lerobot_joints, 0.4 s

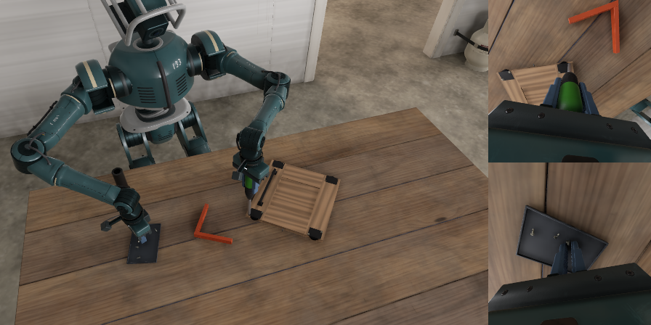R joints 86 50 -109 98 -96 68 127, 457 -257 775, 0 0 -100, -98 -21 0, 9. L joints 90 22 -85 73 -92 94 -21, 551 109 932, 0 -1 -100, -95 -31 0, 32. Torso joints 342. Base. Camera 1191 -274 1847, -59 33 -73, 49 87 0
{"right_j1.pos": 86.2, "right_j2.pos": 50.1, "right_j3.pos": -109.3, "right_j4.pos": 98.0, "right_j5.pos": -95.8, "right_j6.pos": 68.2, "right_j7.pos": 127.2, "right_grip.pos": 8, "left_j1.pos": 89.6, "left_j2.pos": 22.5, "left_j3.pos": -84.9, "left_j4.pos": 73.0, "left_j5.pos": -91.7, "left_j6.pos": 93.8, "left_j7.pos": -21.2, "left_grip.pos": 29, "t1.pos": 341.9, "forward.pos": 0.0, "left.pos": 0.0, "turn_left.pos": 0.0}

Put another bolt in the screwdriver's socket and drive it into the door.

{"right_j1.pos": 85.9, "right_j2.pos": 50.0, "right_j3.pos": -109.4, "right_j4.pos": 97.7, "right_j5.pos": -95.8, "right_j6.pos": 68.0, "right_j7.pos": 127.0, "right_grip.pos": 9, "left_j1.pos": 89.4, "left_j2.pos": 22.4, "left_j3.pos": -84.9, "left_j4.pos": 72.7, "left_j5.pos": -91.7, "left_j6.pos": 93.6, "left_j7.pos": -21.5, "left_grip.pos": 0, "t1.pos": 341.8, "forward.pos": 0.0, "left.pos": 0.1, "turn_left.pos": 0.0}
